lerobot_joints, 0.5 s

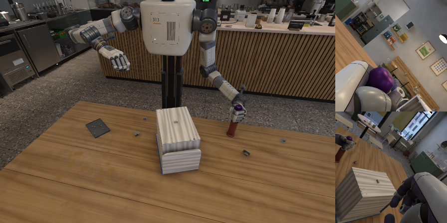R joints 46 70 -46 131 99 -46 -21, 417 -135 364, 12 32 -94, 33 88 34, 4, tips 18 33 106, 18 61 108, 7 43 74, -10 40 66, -21 40 59. L joints -22 6 40 92 126 -57 -21, 392 391 177, 63 -77 9, -76 -64 -11, 0, tips 37 -64 103, 20 -35 73, 5 -34 71, -9 -32 64, -22 -31 61. Torso joints 795. Base. Camera 1101 232 712, -77 -17 -62, -22 98 0
{"right_j1.pos": 46.2, "right_j2.pos": 69.9, "right_j3.pos": -45.6, "right_j4.pos": 130.6, "right_j5.pos": 98.9, "right_j6.pos": -46.1, "right_j7.pos": -21.2, "right_grip.pos": 4, "right_thumb_x.pos": 17.6, "right_thumb_y.pos": 33.1, "right_thumb_z.pos": 106.4, "right_index_x.pos": 18.0, "right_index_y.pos": 60.5, "right_index_z.pos": 107.9, "right_middle_x.pos": 6.6, "right_middle_y.pos": 43.3, "right_middle_z.pos": 74.2, "right_ring_x.pos": -10.0, "right_ring_y.pos": 40.2, "right_ring_z.pos": 66.2, "right_little_x.pos": -21.2, "right_little_y.pos": 39.6, "right_little_z.pos": 59.2, "left_j1.pos": -22.0, "left_j2.pos": 5.6, "left_j3.pos": 39.5, "left_j4.pos": 92.0, "left_j5.pos": 125.7, "left_j6.pos": -56.7, "left_j7.pos": -21.4, "left_grip.pos": 0, "left_thumb_x.pos": 36.6, "left_thumb_y.pos": -63.9, "left_thumb_z.pos": 102.8, "left_index_x.pos": 19.7, "left_index_y.pos": -34.6, "left_index_z.pos": 72.9, "left_middle_x.pos": 5.3, "left_middle_y.pos": -33.8, "left_middle_z.pos": 71.1, "left_ring_x.pos": -8.9, "left_ring_y.pos": -31.6, "left_ring_z.pos": 64.1, "left_little_x.pos": -21.8, "left_little_y.pos": -30.7, "left_little_z.pos": 61.2, "t1.pos": 795.2, "forward.pos": 0.0, "left.pos": 0.0, "turn_left.pos": 0.0}

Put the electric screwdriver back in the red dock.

{"right_j1.pos": 46.1, "right_j2.pos": 70.1, "right_j3.pos": -45.5, "right_j4.pos": 130.5, "right_j5.pos": 99.1, "right_j6.pos": -46.0, "right_j7.pos": -21.5, "right_grip.pos": 3, "right_thumb_x.pos": 17.4, "right_thumb_y.pos": 33.7, "right_thumb_z.pos": 106.5, "right_index_x.pos": 17.8, "right_index_y.pos": 60.4, "right_index_z.pos": 107.8, "right_middle_x.pos": 6.6, "right_middle_y.pos": 43.4, "right_middle_z.pos": 74.4, "right_ring_x.pos": -10.1, "right_ring_y.pos": 40.6, "right_ring_z.pos": 66.0, "right_little_x.pos": -21.4, "right_little_y.pos": 39.6, "right_little_z.pos": 59.0, "left_j1.pos": -22.1, "left_j2.pos": 5.2, "left_j3.pos": 39.3, "left_j4.pos": 92.3, "left_j5.pos": 125.5, "left_j6.pos": -56.3, "left_j7.pos": -21.1, "left_grip.pos": 85, "left_thumb_x.pos": 18.5, "left_thumb_y.pos": 4.9, "left_thumb_z.pos": 125.4, "left_index_x.pos": 21.5, "left_index_y.pos": -99.3, "left_index_z.pos": 126.2, "left_middle_x.pos": 3.9, "left_middle_y.pos": -97.1, "left_middle_z.pos": 126.1, "left_ring_x.pos": -12.2, "left_ring_y.pos": -90.2, "left_ring_z.pos": 123.2, "left_little_x.pos": -28.3, "left_little_y.pos": -75.0, "left_little_z.pos": 106.9, "t1.pos": 795.1, "forward.pos": 0.0, "left.pos": 0.1, "turn_left.pos": 0.0}
